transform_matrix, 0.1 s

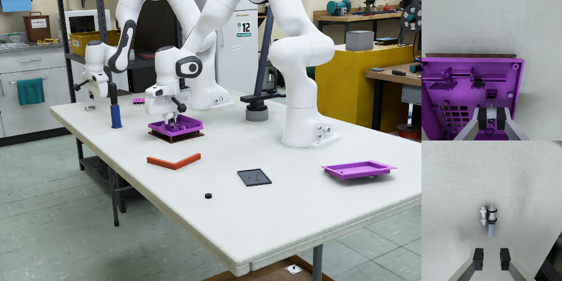R 534 -666 65, 8 -22 -97, 21 -95 23, 22. L 431 13 72, 0 0 -100, 100 9 0, 13. Camera 1185 1633 555, -48 -82 -31, -86 51 -4
right matrix: 0.974 0.212 0.079 0.534 0.225 -0.950 -0.216 -0.666 0.029 0.228 -0.973 0.065; gripper: 0.022
left matrix: -0.090 0.996 0.002 0.431 0.996 0.090 0.003 0.013 0.003 0.002 -1.000 0.072; gripper: 0.013

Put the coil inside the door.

left matrix: -0.080 0.996 0.046 0.431 0.995 0.083 -0.049 0.012 -0.053 0.042 -0.998 0.072; gripper: 0.000
